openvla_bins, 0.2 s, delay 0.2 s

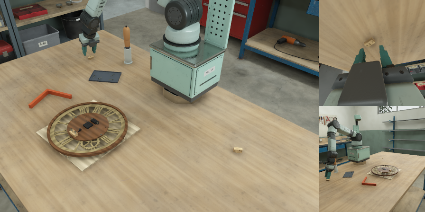R -389 -303 1588, -21 55 81, -84 33 -44, 44. Camera 791, 2 -79 -62

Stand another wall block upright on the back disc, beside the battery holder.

129 128 128 116 117 105 119
